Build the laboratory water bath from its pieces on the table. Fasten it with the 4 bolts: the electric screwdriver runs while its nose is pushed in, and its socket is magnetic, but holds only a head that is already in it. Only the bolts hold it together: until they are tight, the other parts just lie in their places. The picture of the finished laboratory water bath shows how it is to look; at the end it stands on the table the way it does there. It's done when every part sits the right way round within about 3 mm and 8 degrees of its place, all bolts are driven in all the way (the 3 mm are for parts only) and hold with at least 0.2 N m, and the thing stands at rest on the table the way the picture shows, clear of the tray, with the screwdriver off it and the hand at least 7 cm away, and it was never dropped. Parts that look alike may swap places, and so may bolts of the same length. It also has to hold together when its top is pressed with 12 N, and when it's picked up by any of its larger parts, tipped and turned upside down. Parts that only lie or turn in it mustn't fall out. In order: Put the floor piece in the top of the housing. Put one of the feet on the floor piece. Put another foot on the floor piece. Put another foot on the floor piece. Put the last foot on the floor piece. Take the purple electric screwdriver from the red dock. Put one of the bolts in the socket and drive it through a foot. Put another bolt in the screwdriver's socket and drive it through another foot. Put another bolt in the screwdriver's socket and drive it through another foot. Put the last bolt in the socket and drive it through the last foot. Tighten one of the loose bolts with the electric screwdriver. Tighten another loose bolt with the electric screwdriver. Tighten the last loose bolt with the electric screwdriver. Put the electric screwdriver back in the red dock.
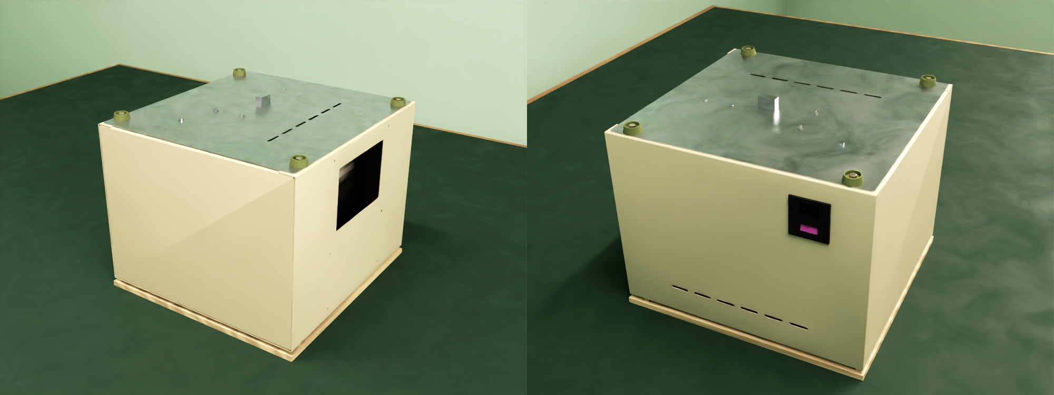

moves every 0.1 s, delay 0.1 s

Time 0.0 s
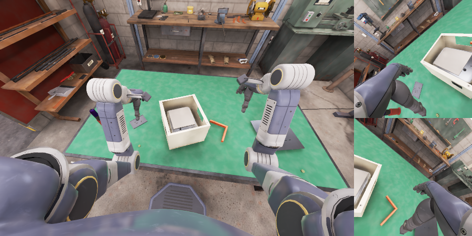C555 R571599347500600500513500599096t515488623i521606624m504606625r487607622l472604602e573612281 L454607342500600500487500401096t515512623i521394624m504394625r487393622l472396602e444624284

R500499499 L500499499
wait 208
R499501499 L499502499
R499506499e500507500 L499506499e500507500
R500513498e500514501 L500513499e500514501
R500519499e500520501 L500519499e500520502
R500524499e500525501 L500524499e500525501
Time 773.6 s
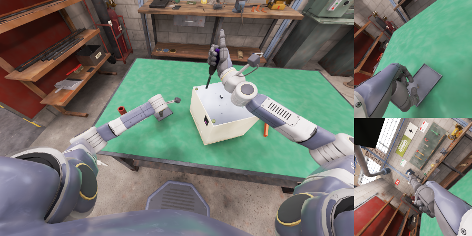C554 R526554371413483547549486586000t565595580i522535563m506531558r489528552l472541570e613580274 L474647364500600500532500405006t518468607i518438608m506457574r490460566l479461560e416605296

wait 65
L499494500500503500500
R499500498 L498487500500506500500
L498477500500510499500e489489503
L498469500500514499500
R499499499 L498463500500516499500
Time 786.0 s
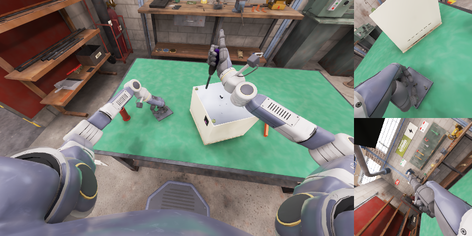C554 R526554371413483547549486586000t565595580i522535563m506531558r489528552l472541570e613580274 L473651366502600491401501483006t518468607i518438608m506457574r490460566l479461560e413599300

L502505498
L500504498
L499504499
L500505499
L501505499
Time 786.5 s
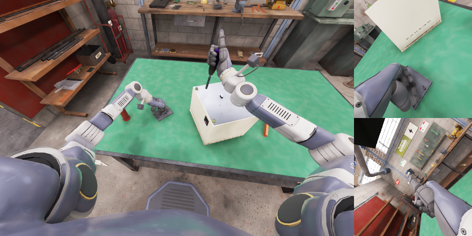C554 R526554371413483547549486586000t565595580i522535563m506531558r489528552l472541570e613580274 L474654366502600491401501483006t518468607i518438608m506457574r490460566l479461560e414600299

L500505498
L500499499
Li499499501
hold
hold
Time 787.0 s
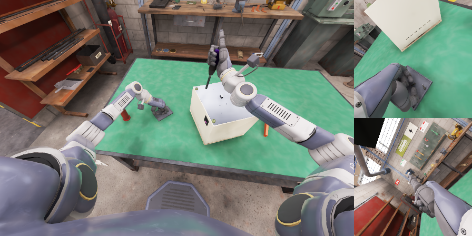C554 R526554371413483547549486586000t565595580i522535563m506531558r489528552l472541570e613580274 L474654366502600491401501483006t518468606i518438608m506457574r490460566l479461560e414600300

hold
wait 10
Lt500499500i500501500
Lt500496499i500503499m500500499r500500499l500500499
Lt500494498i501506498m500500497r500500497l501500497
Li501505498
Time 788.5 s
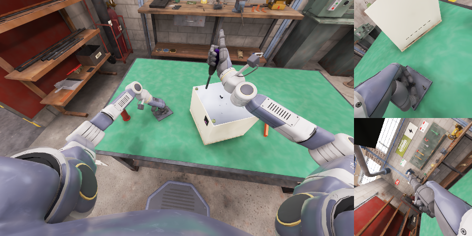C554 R526554371413483547549486586000t565595580i522535563m506531558r489528552l472541570e613580274 L474654366502600491401501483003t518466606i518440607m506457574r490460565l479461559e414600299

L500500499t501496498i501504498m500500497r500500497l501500497
L500499499m500500497r500500497l500500498
Li500502500m500500497r500500497l500500498
Lt500499500i500502500m500500497r500500497l500500498
Lt500498500i500502500m500500497r500500497l500499498
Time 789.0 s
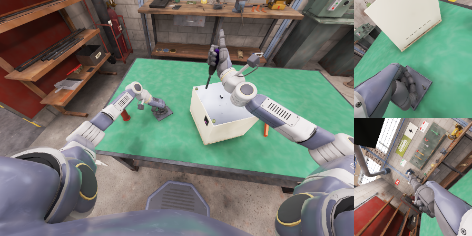C554 R526554371413483547549486586000t565595580i522535563m506531558r489528552l472541570e613580274 L474654366502600491401501483000t519461604i519445606m507457569r490460560l479461555e414600299

Lm500500497l500499498
Lt500500501i500500501m500500497r500499497l500499498
Lt499503502i499497502m500499499r499498500l500499500
Lt499501501i500499501m500499503r499499503l500500502
Lt500498499i501502499m500500503r500500503
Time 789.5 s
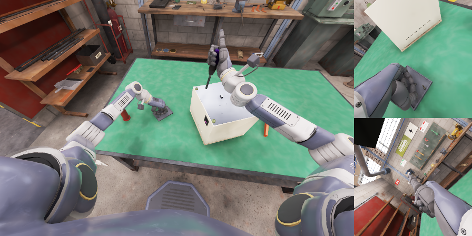C554 R526554371413483547549486586000t565595580i522535563m506531558r489528552l472541570e613580274 L474654366502600491401501483000t518461605i519444607m507456565r490459558l479459553e414600299

L500500499t500496498i501504498m500500501r500499500l500500501
L500499499t500496499m500499498r500499498l500499498
Li500503499m500500497r500499497
Lm500500497l500499498
Lt501496498m500500498r500499498
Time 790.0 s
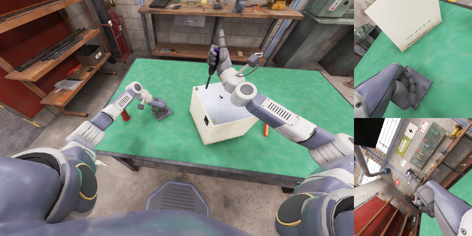C554 R526554371413483547549486586000t565595580i522535563m506531558r489528552l472541570e613580274 L474654366502600491401501483000t518460605i519447606m507456565r490458558l478459552e414600300

Li500503500m500499498l500500499
hold
hold
hold
Lt501495497
hold
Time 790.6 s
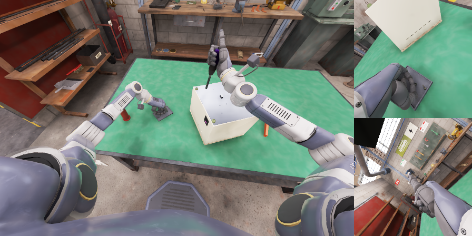C554 R526554371413483547549486586000t565595580i522535563m506531558r489528552l472541570e613580274 L474654366502600491401501483000t518460606i519447606m507455563r490457556l478458551e414600300

hold
L500500499
hold
Lt500497499
Li500502499m500500502r500501501l501500501
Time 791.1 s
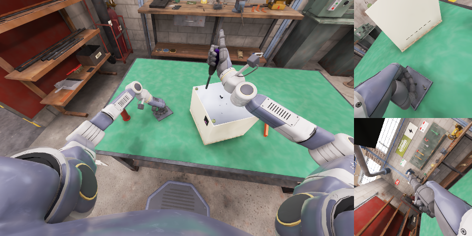C554 R526554371413483547549486586000t565595580i522535563m506531558r489528552l472541570e613580274 L474654366502600491401501483000t518459605i519447607m507455563r490457556l478458551e414600300

L499500498m500501502
Lm500501503r500501502l501501502
hold
Le514514496
hold
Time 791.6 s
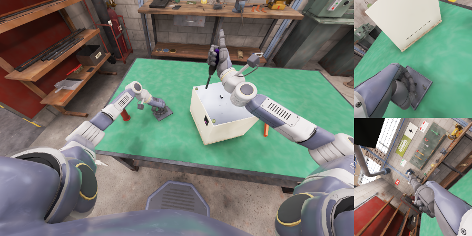C554 R526554371413483547549486586000t565595580i522535563m506531558r489528552l472541570e613580274 L474654366502600491401501483000t518459605i519447607m507456566r490458558l479459553e414600300

L501498498
L500497499
L500495500
L500494500t501497499i501503499m500500499r500500499l500500499
L500493499t501496498i501504498m500499498r500499499l500499499
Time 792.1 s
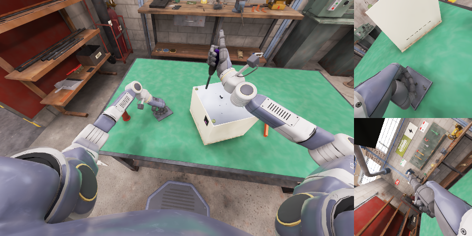C554 R526554371413483547549486586000t565595580i522535563m506531558r489528552l472541570e613580274 L474653366502600491401501483000t518459605i519447607m507456566r490458559l479459553e417604298

L500493499r500499498l500499499
Lm500499498l500499499
hold
Ll500500499
Lr499500499
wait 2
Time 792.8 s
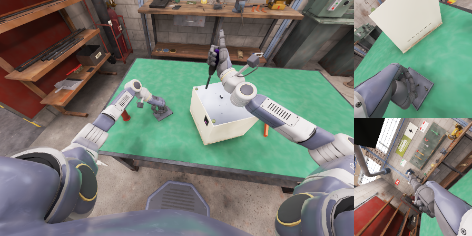C554 R526554371413483547549486586000t565595580i522535563m506531558r489528552l472541570e613580274 L474651366502600491401501483000t518458605i520447607m507455563r490457556l478458551e417603299

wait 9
Lt500499499i500500499m500501502r500500502l500501501
Lt500505501i499495500m500501506r500501503l500501503
Lt500509501i499491501m499501510r501502508l501503506
Lt500509501i499492501m499501509r500501505l501502507
Li499495501
Lm500500502r500500502
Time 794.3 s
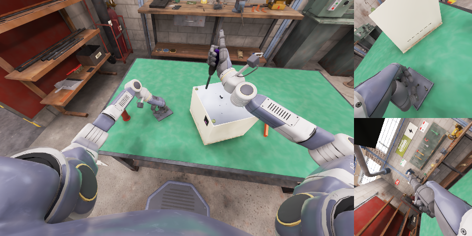C554 R526554371413483547549486586000t565595580i522535563m506531558r489528552l472541570e613580274 L474651366502600491401501483004t518467606i518439607m506457573r490459563l479461558e417603299

hold
Lr500500502
Lr500500502
hold
Lr500501501
hold
L500496499
L500491498
L500487498
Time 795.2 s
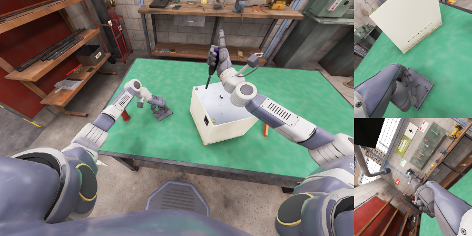C554 R526554371413483547549486586000t565595580i522535563m506531558r489528552l472541570e613580274 L474650366502600491401501483006t518468606i518438608m506457574r490460566l479461559e417603299

L500486499
L500489499
hold
hold
hold
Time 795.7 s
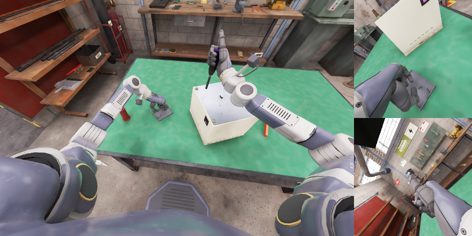C554 R526554371413483547549486586000t565595580i522535563m506531558r489528552l472541570e613580274 L474645366502600491401501483006t518468606i518438608m506457574r490460566l479461559e416602299

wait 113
L500501499
L499506498500499500500
L499511497
L499512497500498500500
L500511497
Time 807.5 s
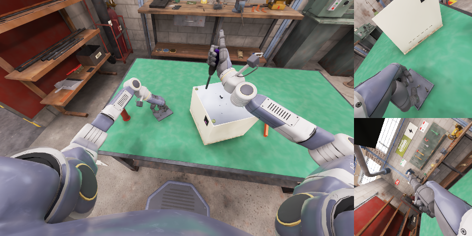C554 R526554371413483547549486586000t565595580i522535563m506531558r489528552l472541570e613580274 L474649365502600491402501482006t518468606i518438608m506457574r490460566l479461559e416603298

L500509498
L499507498
hold
hold
hold
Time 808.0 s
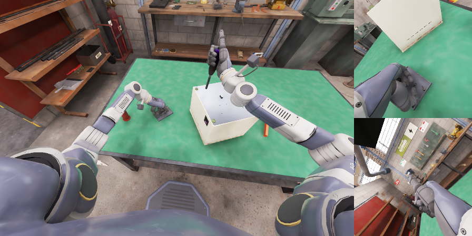C554 R526554371413483547549486586000t565595580i522535563m506531558r489528552l472541570e613580274 L474653365502600491402501481006t518468606i518438608m506457574r490460566l479461559e417605297

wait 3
L500500499
L501502499
L501503499
L500504499
L500504499
L500503499
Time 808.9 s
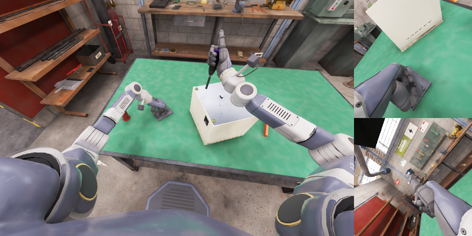C554 R526554371413483547549486586000t565595580i522535563m506531558r489528552l472541570e613580274 L474654365502600491402501481006t518468606i518438608m506457574r490460566l479461559e417605297

L500503499
hold
L500500499
hold
hold
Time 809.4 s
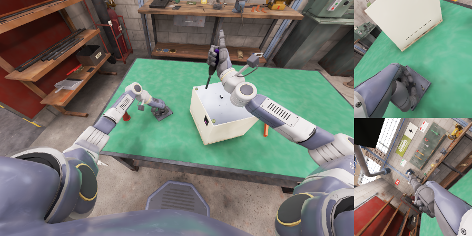C554 R526554371413483547549486586000t565595580i522535563m506531558r489528552l472541570e613580274 L474655365502600491402500481006t518468606i518438607m506457574r490460566l479461559e417605297

hold
Lt499500501
hold
Li499499501
L500500499
hold
Lt500501501
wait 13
Lt501502500
hold
hold
Lt500501500
hold
hold
Lt499500500
Li499500500
Lt499499500i499500500
Li499500500
Li500500501
Li500500501
hold
hold
hold
Li500499500
hold
hold
Li499500500
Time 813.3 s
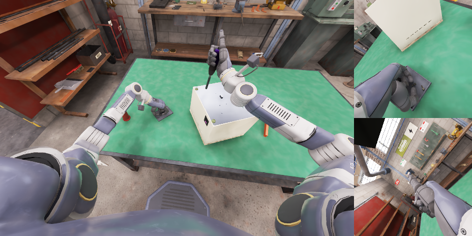C554 R526554371413483547549486586000t565595580i522535563m506531558r489528552l472541570e613580274 L474655365502600491402501481006t517468606i518438608m506457574r490460566l479461559e417605297

hold
Lt501500500
hold
Lt501500501
hold
hold
hold
hold
hold
Lt500501501i500500501
hold
hold
hold
Lt500501500
hold
Li499500500
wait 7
Lt499500500
hold
hold
Lt500497500i500503500
L499501499t501498499i501502499m500500499r500500499
Lt501496498i501504498m500500497r500500497l500499498
L500501499t501495498i501505498m500500497l501500497
L500501499m500500497r500500497l501499497
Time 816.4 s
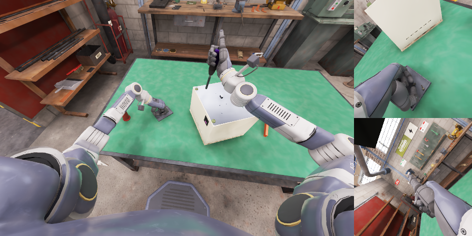C554 R526554371413483547549486586000t565595580i522535563m506531558r489528552l472541570e613580274 L474655365502600491402501481002t518466605i519440607m506457573r490460565l479461559e417606297

L500501499m500500497r500500497l501499498
L500501499t500498500i500502500m500500497r500500497l500500498
Lm500500497r500500497l500500498
L500502499m500500497r500500497l500500498
Lt500500501i500500501m500500497l500499498
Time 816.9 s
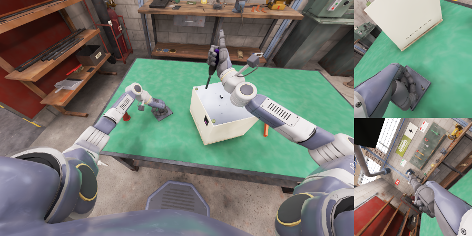C554 R526554371413483547549486586000t565595580i522535563m506531558r489528552l472541570e613580274 L474655365502600491402501481000t518461604i519445605m506457567r490460560l479460554e418606297

Lm500499498r500499499
Lt500501502i500499502m500499500r500498500l500499500
Lm500500502r500499501l500500502
L499501498t499503502i499497502m500500504r500500502
L499502498r500500503l500501503
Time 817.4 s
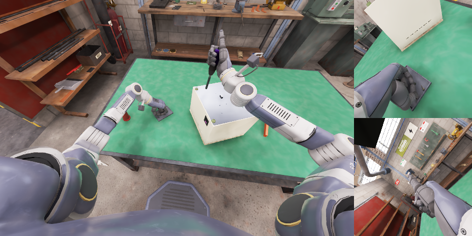C554 R526554371413483547549486586000t565595580i522535563m506531558r489528552l472541570e613580274 L474655365502600491402501481000t518460605i519446606m506456567r490459559l478459554e418606297

Lm500500503r500500503
Lt500500501i500500501m500500502l501501502
L500502499t500499500i500502500m500500501r499500500l501500500
Lt500497500i500503500m500500497r500500497l500499498
Lt500497499l500500498
Lm500500497l500500498
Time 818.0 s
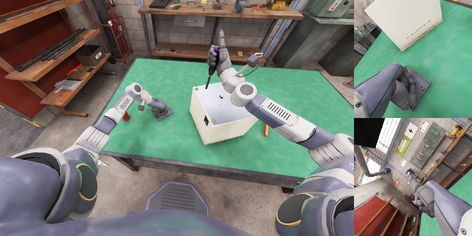C554 R526554371413483547549486586000t565595580i522535563m506531558r489528552l472541570e613580274 L474655365502600491402501481000t518460605i519446606m506456569r490459562l479460556e418606297

Lt500497499i500503499m500500497r500499497l500499498
Lm500500497
Ll500499498
Lm500499498r500499498l500499498
Le537527491
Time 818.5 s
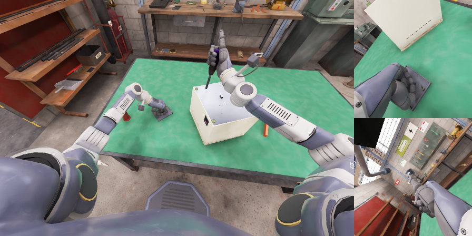C554 R526554371413483547549486586000t565595580i522535563m506531558r489528552l472541570e613580274 L474655365502600491402501481000t518460605i519446606m506456564r490458558l478459553e418606297

hold
L499503496499499501500t501496499i501503499
L498501497
L499499498
L499498498t500497499
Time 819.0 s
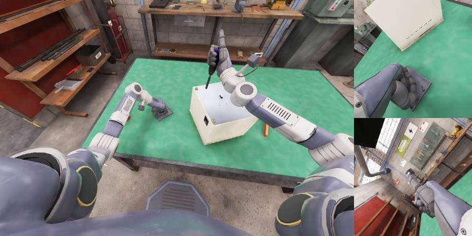C554 R526554371413483547549486586000t565595580i522535563m506531558r489528552l472541570e612580274 L474655365502600492402500481000t518460605i519446606m506455563r490457556l478458551e426612294

L500496499t500498499i500503499m500500501r500500501l501501501
L500493499m500500502
L500492499t500497498i500504498
L500495499t500496498
Li501505498m500500499
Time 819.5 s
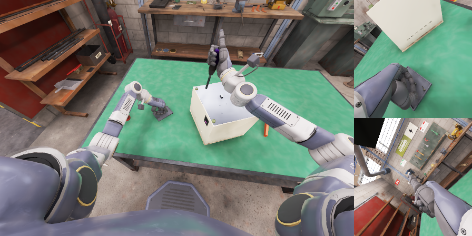C554 R526554371413483547549486586000t565595580i522535563m506531558r489528552l472541570e613580274 L474652365502600491402500481000t518459605i519446607m506455565r490458557l479459552e426612294

Lr499499499l500499499
Lm500500498
hold
Li500504497
L499498499t500497499i500503498
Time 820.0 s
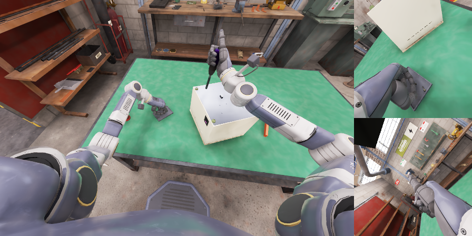C554 R526554371413483547549486586000t565595580i522535563m506531558r489528552l472541570e613580274 L474652365502600491402500481000t518460606i519447608m506455563r490457556l478458551e426612295

L499496499t500498499i500502498m500500501
L500496499m500500502r500501501l500501501
Li500502499m500500503r500501502l500501502
Lt500499500r500501503
Li500501499m500501503l501501502
